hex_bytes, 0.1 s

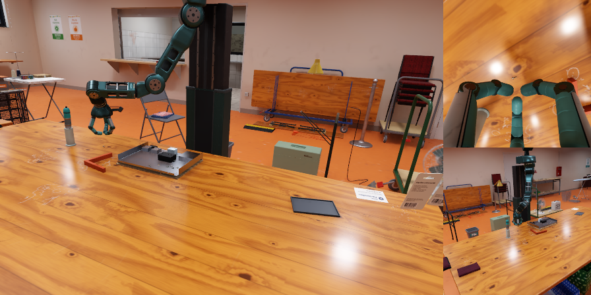R -564 427 1311, 0 100 0, 10 0 -99, 15, tips 0 -16 137, 14 8 136, -14 8 137. Base. Camera 494, 2 34 94, 100 -5 0

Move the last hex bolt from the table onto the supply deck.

7FB7FB81A8008007F1E5A800800800800800800800800800800800800
